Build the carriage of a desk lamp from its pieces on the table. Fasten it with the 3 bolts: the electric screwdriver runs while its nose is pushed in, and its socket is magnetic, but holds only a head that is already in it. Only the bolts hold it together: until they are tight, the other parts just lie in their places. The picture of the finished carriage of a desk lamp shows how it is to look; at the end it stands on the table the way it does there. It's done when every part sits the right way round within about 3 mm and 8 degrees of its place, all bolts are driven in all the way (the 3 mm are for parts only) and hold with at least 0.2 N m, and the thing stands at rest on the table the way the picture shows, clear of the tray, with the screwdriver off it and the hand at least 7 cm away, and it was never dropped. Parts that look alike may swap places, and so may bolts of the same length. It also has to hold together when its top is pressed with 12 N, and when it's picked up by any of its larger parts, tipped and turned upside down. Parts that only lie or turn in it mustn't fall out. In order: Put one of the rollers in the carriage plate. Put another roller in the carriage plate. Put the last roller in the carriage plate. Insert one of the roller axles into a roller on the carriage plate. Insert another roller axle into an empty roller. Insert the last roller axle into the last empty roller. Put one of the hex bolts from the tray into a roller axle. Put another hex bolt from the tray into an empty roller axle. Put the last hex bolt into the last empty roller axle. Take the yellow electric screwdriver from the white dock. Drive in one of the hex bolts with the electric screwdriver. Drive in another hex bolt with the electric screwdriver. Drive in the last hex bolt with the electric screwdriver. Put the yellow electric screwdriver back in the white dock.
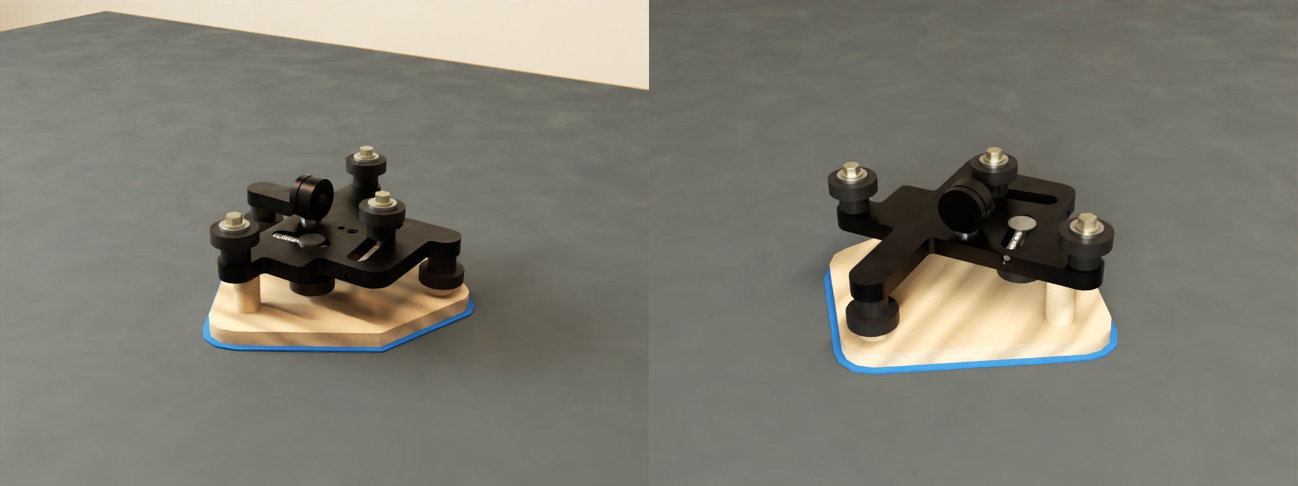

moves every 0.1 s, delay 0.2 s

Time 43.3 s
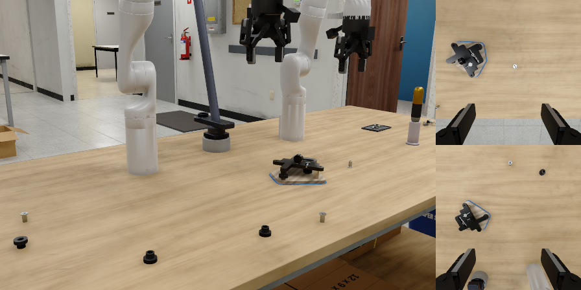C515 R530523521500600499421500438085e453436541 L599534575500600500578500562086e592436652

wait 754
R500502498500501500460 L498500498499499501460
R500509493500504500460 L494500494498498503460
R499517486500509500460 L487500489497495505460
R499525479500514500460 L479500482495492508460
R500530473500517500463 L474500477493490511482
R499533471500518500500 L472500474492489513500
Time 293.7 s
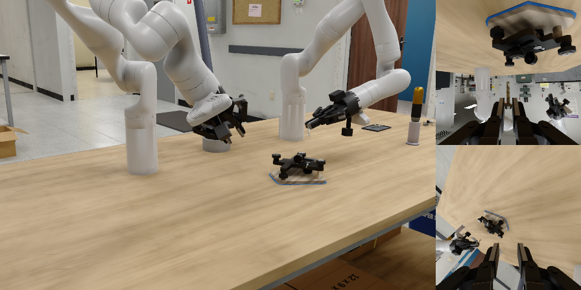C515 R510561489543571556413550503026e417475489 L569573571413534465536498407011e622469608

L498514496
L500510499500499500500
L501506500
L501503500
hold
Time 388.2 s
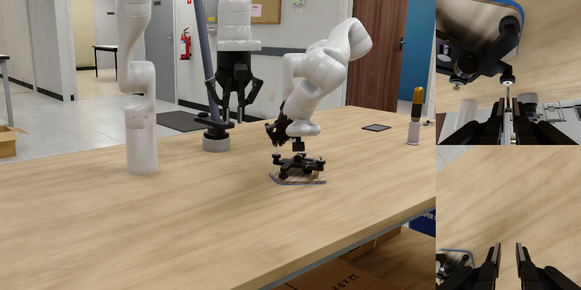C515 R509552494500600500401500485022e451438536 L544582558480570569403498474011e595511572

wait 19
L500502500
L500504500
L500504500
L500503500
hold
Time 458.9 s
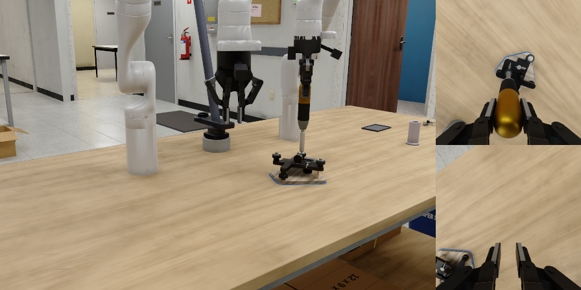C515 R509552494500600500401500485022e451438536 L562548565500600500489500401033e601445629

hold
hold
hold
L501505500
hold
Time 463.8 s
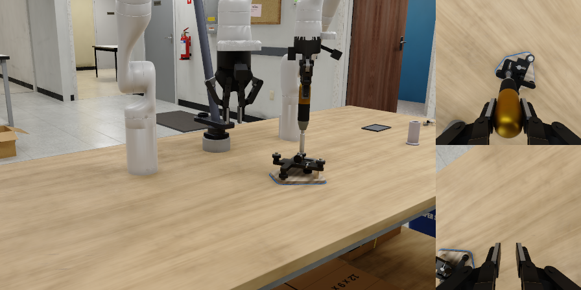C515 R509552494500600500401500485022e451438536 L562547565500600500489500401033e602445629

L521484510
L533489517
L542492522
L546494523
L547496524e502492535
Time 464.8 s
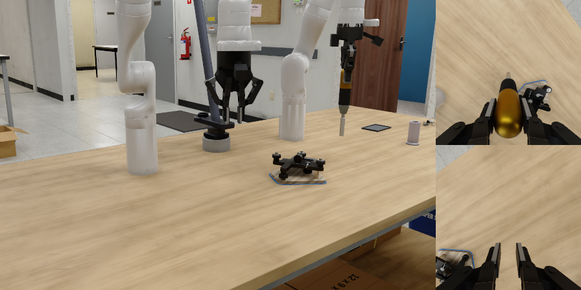C515 R509552494500600500401500485022e451438536 L599539584499600499489499401033e605438659

L546497530e494497522
L545496530
L545497530
L544496530
L543496530
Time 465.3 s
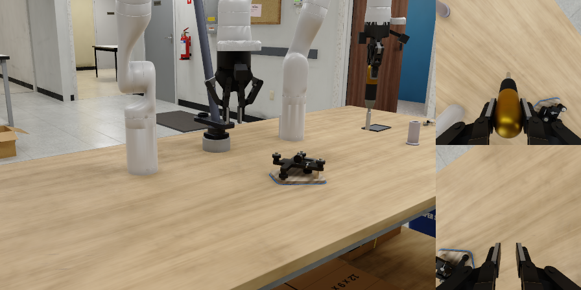C515 R509552494500600500401500485022e451438536 L624538600500600500489500401033e602436672

L542497532
L542498534e505503514
L541498534
L541499535
L541498535
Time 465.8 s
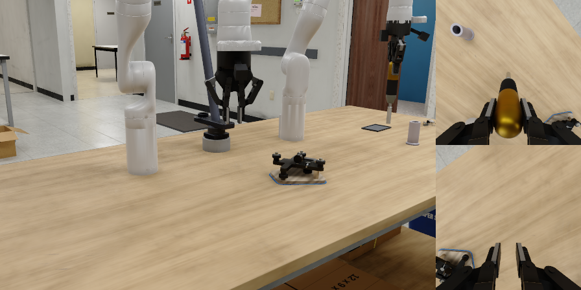C515 R509552494500600500401500485022e451438536 L647536618500600500489500401033e604437681

L541498535
L540497536
L539498537
L538499536
L534501532e521515521
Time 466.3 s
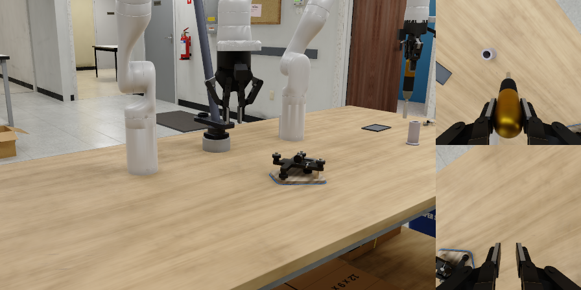C515 R509552494500600500401500485022e451438536 L668536637500600500489500401033e612441690

L526503525
L517505516
L510506508
L505506504
L501505501
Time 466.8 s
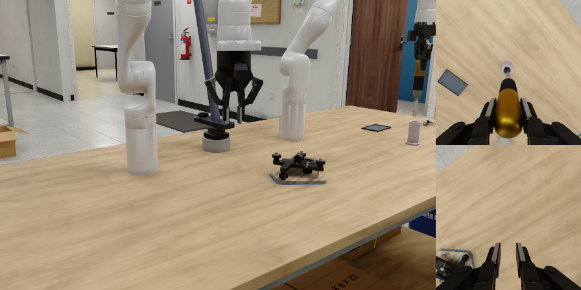C515 R509552494500600500401500485022e451438536 L682538651500600500489500401033e621448699

hold
L500500500
hold
hold
hold
hold
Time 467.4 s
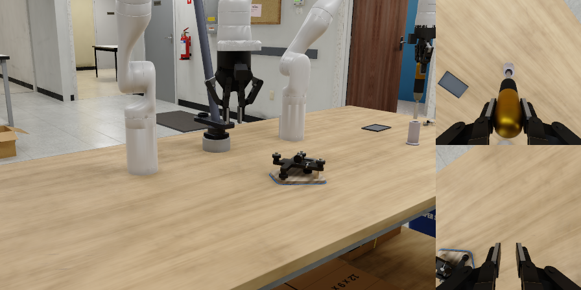C515 R509552494500600500401500485022e451438536 L683540652500600500489500401033e622449700

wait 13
L500503500
L501510499
L501517499
L500520500
L499520500
L499520500
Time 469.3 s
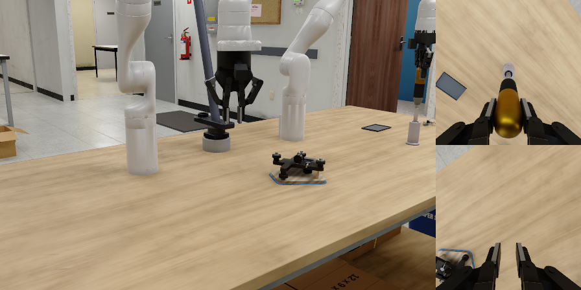C515 R509552494500600500401500485022e451438536 L684545652500600500489500401033e624450701

L499520500
L500519500
L500517499
L500514500
L500511500
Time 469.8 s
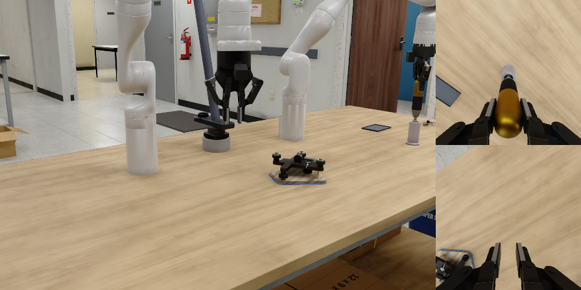C515 R509552494500600500401500485022e451438536 L683557652500600500489500401033e627452702

L501508500
L500505500
L500503501500500500517
L500503501
hold
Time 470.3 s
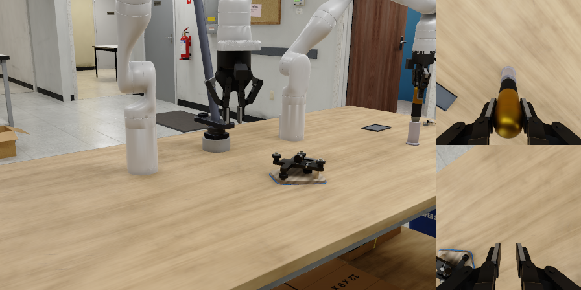C515 R509552494500600500401500485022e451438536 L683562652500600500489500401033e630454703

hold
hold
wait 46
L500498500
L500491500
L500481500
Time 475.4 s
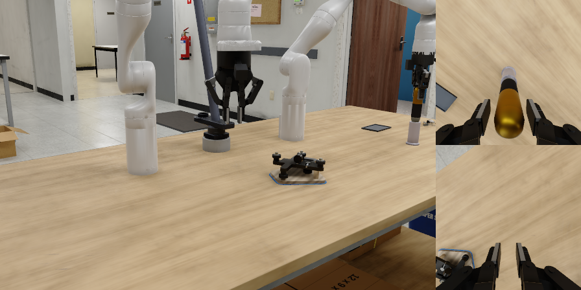C515 R509552494500600500401500485022e451438536 L683563652500600500489500401051e630455703

L500470500
L500463499
L500465499
L499473499
L500482500
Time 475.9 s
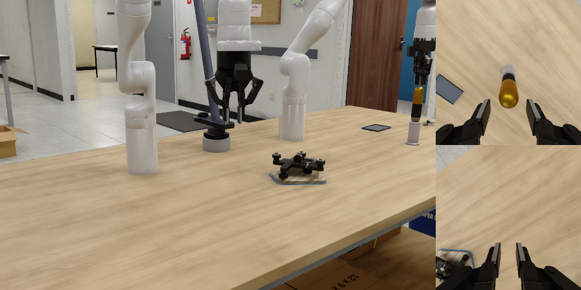C515 R509552494500600500401500485022e451438536 L683549652500600500489500401051e625451702

L500488500
hold
hold
L500500500
L500500500
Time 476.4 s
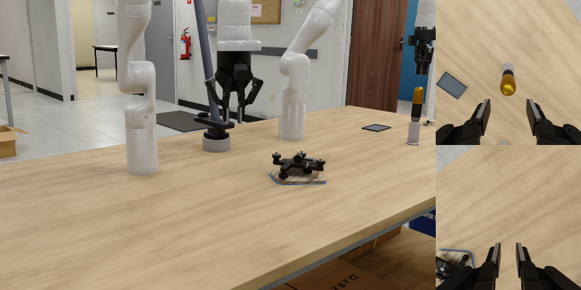C515 R509552494500600500401500485022e451438536 L683541652500600500489500401051e623449701

hold
hold
hold
hold
hold
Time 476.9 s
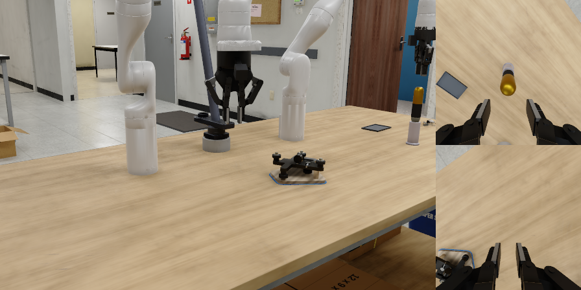C515 R509552494500600500401500485022e451438536 L683541652500600500489500401051e623449701

hold
hold
hold
hold
hold
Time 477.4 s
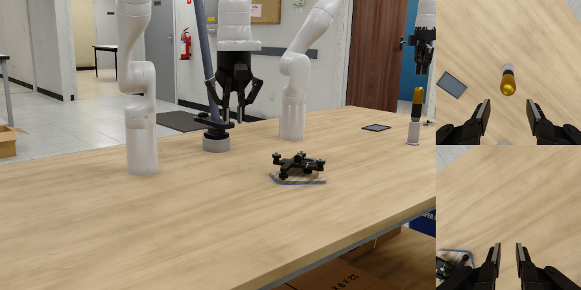C515 R509552494500600500401500485022e451438536 L683541652500600500489500401051e623449701

done
